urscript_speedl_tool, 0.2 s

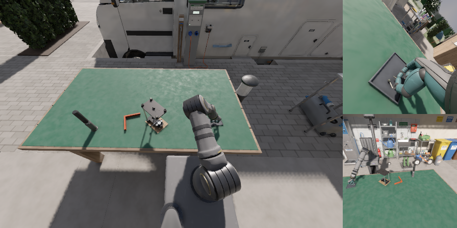R 337 786 469, -8 100 0, 99 8 8, 0, tips 14 33 90, 16 44 92, 5 37 58. Base. Head 1 55. Camera 797, 0 82 57, 100 0 0

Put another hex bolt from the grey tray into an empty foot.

speedl(in_tool([-0.004, 0.001, -0.005, 0.00, 0.00, 0.00]), a=5)
rq_move(255)
set_thumb([0.000, 0.000, 0.000])
set_index([0.000, 0.000, 0.000])
set_middle([0.000, 0.000, 0.000])
set_base([0.000, 0.000, 0.00])
set_head([0.00, 0.00])
